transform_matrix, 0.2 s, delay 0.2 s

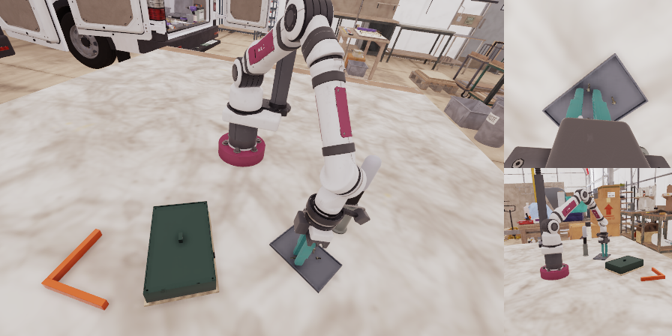R 374 240 779, 1 -7 -100, -98 -20 0, 14. Camera 697 155 1258, -78 -12 -62, -23 97 10
matrix: 0.199 -0.980 0.012 0.374 -0.977 -0.199 -0.074 0.240 0.075 0.002 -0.997 0.779; gripper: 0.014

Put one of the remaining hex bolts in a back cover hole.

matrix: 0.198 -0.980 0.013 0.374 -0.977 -0.198 -0.073 0.241 0.074 0.002 -0.997 0.775; gripper: 0.000
